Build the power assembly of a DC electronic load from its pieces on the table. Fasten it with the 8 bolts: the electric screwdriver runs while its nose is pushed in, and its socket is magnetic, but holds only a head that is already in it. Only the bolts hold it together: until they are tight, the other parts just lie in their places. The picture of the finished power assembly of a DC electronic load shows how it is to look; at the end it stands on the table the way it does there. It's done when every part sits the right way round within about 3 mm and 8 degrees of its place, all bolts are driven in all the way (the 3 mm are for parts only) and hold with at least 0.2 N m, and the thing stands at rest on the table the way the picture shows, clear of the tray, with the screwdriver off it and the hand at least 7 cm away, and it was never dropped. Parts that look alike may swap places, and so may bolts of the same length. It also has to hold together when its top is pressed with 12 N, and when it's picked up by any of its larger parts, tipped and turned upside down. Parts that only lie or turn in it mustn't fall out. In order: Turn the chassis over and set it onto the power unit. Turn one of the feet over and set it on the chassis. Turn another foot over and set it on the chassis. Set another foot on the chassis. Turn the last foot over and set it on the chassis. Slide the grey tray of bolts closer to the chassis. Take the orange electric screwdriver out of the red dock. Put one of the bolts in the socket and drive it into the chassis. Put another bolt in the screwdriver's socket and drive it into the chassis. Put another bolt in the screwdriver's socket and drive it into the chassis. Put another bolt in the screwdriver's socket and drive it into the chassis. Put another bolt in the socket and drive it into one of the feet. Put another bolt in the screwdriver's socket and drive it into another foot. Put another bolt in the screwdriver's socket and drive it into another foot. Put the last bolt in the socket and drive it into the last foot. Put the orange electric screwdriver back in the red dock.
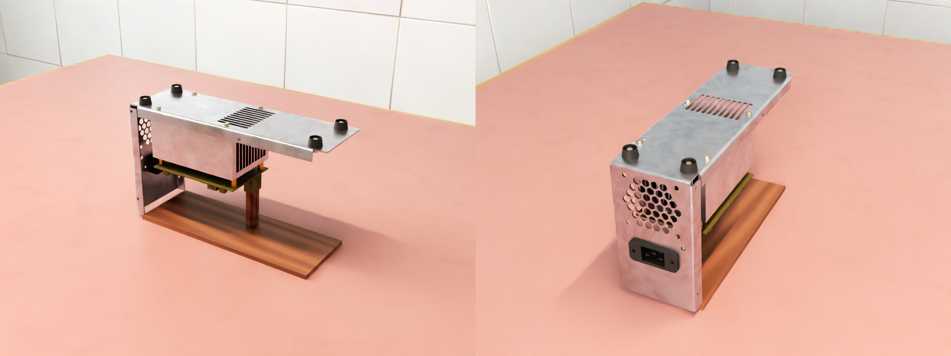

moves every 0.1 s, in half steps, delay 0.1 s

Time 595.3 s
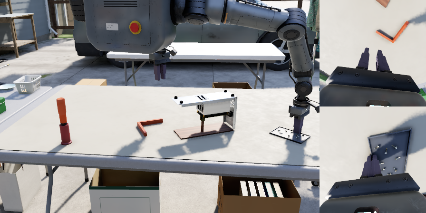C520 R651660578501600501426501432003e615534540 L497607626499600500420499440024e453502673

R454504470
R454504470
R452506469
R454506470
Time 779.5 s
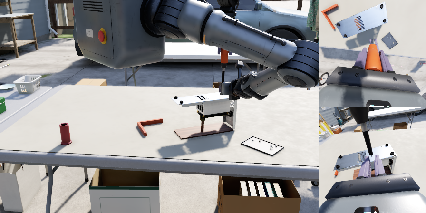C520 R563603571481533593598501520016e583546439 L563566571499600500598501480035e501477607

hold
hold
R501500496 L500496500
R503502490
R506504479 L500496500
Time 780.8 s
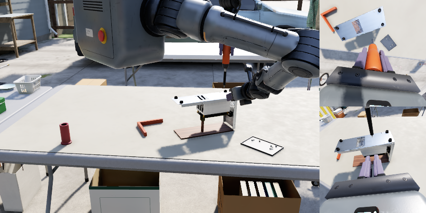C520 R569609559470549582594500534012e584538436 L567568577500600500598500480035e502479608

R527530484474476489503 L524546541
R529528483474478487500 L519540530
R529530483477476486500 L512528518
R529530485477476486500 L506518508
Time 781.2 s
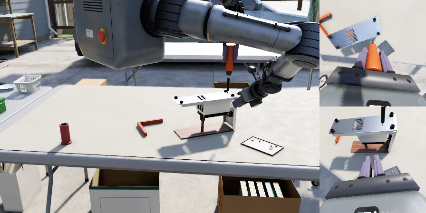C520 R575616556462566565587500550012e588535444 L573579586500600500598500480035e505485609

R528530487477478484495 L503512505
R528530487478478482500
R529530485478476482500e515476562
R531528485478476480500
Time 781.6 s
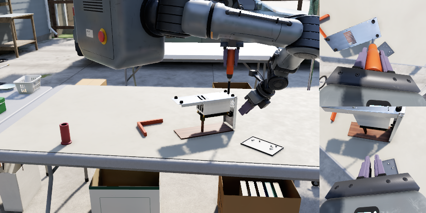C520 R581623552461580546576500565009e592532455 L574582588500600500598500480035e506487609

R533526486480478480500
R531528485481478479500
R531528485483476479500
R532526488483476477500 L500498500
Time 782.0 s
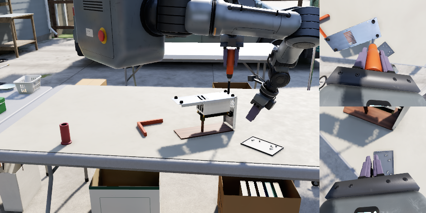C520 R588629549468591526564500577009e594528468 L573582587500600500598500480035e506487609

R534524488484478475500
R534524488486478476500
R536526487486476476500
R538526487488476474500
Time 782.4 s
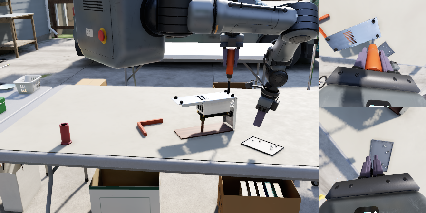C520 R596636545483598509547500588009e594526481 L573582587500600500598500480035e506487609

R538526487490476475500
R536526487490478475500
R535524491491478473500
R535524491492478473500
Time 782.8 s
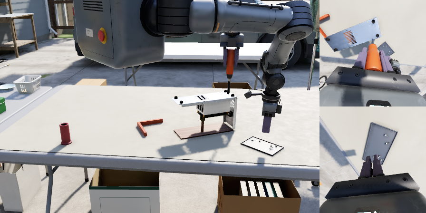C520 R604641543500600500532500595009e593526486 L573582587500600500598500480035e506487609

R534526490494478474500
R530530489496480476500
R522534493497484481500
R516536494499490487500
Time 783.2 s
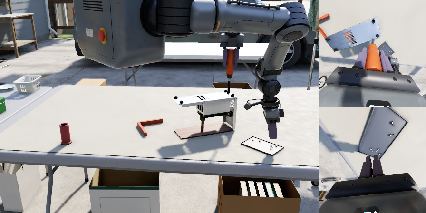C520 R611647541519598497516500599009e592527490 L573582587500600500598500480035e506487609

R509538496500494494500
R505530497
R502520501
R502510501
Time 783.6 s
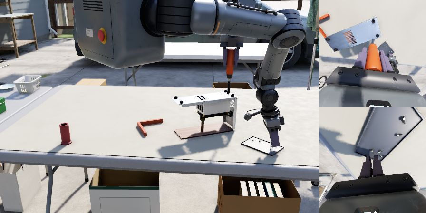C520 R614655539525597497510500599009e591532492 L573582587500600500598500480035e506487609

hold
hold
hold
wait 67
L501500502
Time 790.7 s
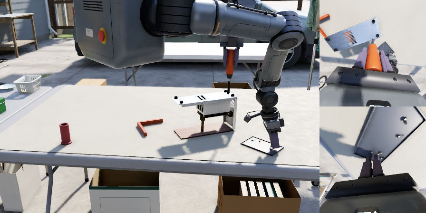C520 R614656540525597497510500599009e591533493 L573582587500600500598500480035e506487609

L500502506
L500504506
L499502502
L500502500
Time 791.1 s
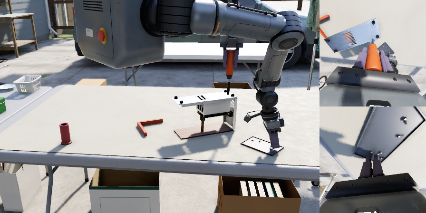C520 R614656540525597497510500599009e591533493 L573583588500600500598500481035e506487609

L500504500
L499504502
L499500504
L499498504
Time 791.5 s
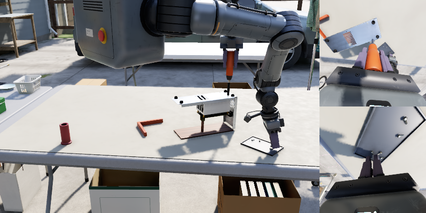C520 R614656539526597497510500599009e591533493 L573584588500600499598500480035e506488610

R499500502 L496498501
L497498497
L499498496
hold
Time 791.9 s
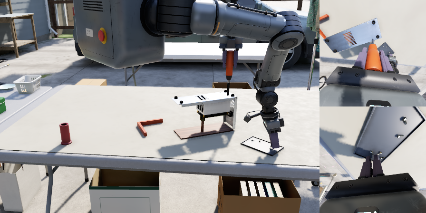C520 R614656540525597497510500599009e591533493 L573583588501600499598499480035e505488611

L502498499
L504498501
L503500503
L501500502
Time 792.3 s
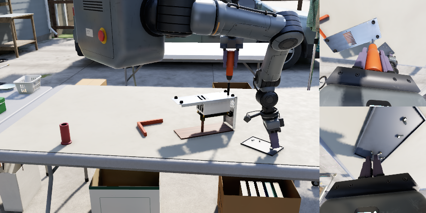C520 R614656540526597497510500599009e591533493 L574583588500600500598500480035e506488609

L498498501
hold
hold
hold
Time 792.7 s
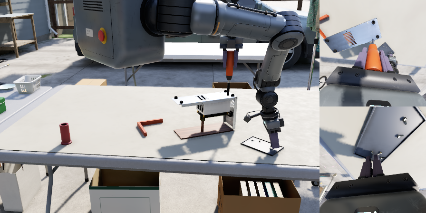C520 R614656540525597497510500599009e591533493 L573584588500600499598499480035e506488610

L500500500
hold
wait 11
L500500500
L500504500
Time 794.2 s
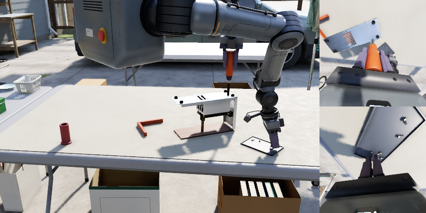C520 R614656540526597497510500599009e591533493 L573584588500600499598499480035e506488610

L499506502
L499506502
L499508502
L500510500
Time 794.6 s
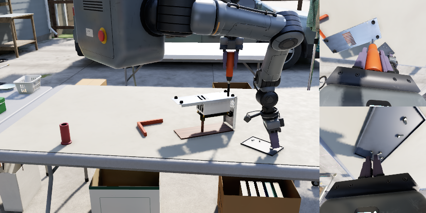C520 R614656540526597497510500599009e591533493 L573585588500600499598499480035e506489610

L500510500
L498510499
hold
hold
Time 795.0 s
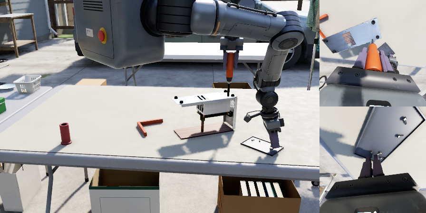C520 R614656540526597497510500599009e591533493 L574586588500600499598500481035e506490610

hold
hold
L499508502
hold
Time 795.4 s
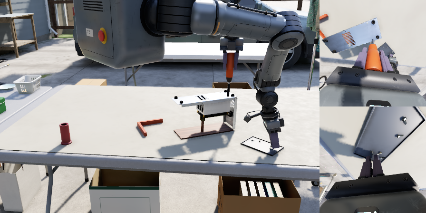C520 R614656540526597497510500599009e591533493 L574586588500600499598500481035e506490610

hold
L500508500
hold
hold
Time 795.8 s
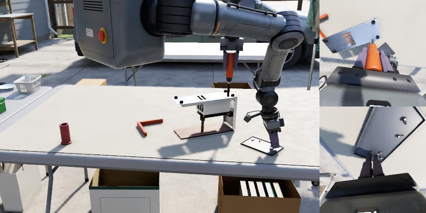C520 R614656540526597497510500599009e591533493 L574586588500600499598500481035e506490610

L498508501
hold
hold
L500508500
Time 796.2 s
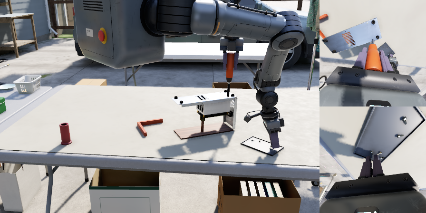C520 R614656540526597497510500599009e591533493 L574586588500600499598500481035e506490610

hold
L498508499
hold
L498510499
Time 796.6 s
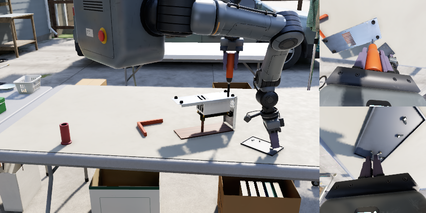C520 R614656540526597497510500599009e591533493 L574586588500600499598500481035e506490610

hold
hold
hold
hold
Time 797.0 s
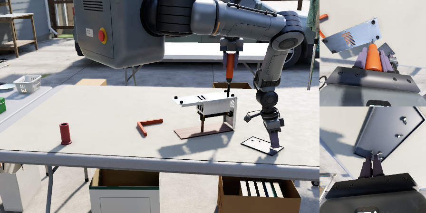C520 R614656540526597497510500599009e591533493 L574586588500600499598500481035e506490610

hold
hold
hold
hold
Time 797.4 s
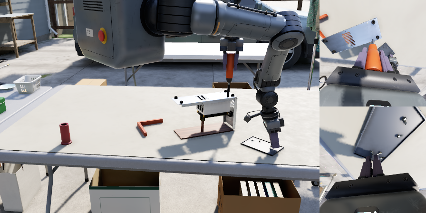C520 R614656540526597497510500599009e591533493 L574586588500600499598500481035e506490610

hold
hold
hold
hold
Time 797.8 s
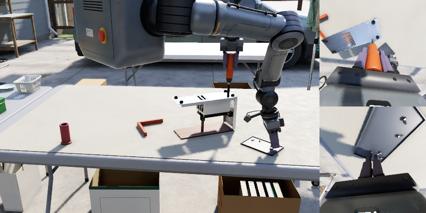C520 R614656540526597497510500599009e591533493 L574586588500600499598500481035e506490610

L500508500
hold
hold
hold
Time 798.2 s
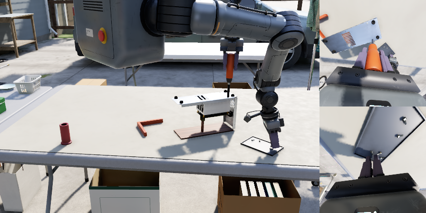C520 R614656540526597497510500599009e591533493 L574587588500600499598500481035e507490610

hold
L499508502
hold
hold
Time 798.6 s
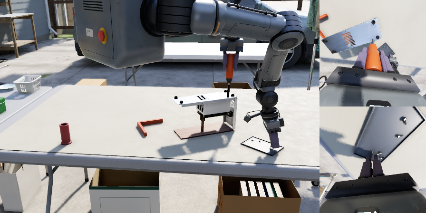C520 R614656540526597497510500599009e591533493 L574587588500600499598500481035e507490610

hold
hold
hold
hold
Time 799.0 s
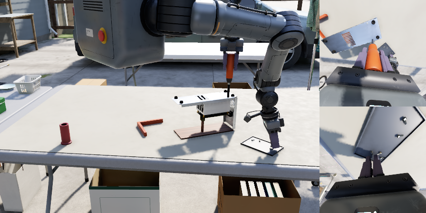C520 R614656540526597497510500599009e591533493 L574587588500600499598500481035e507490610

hold
hold
hold
hold
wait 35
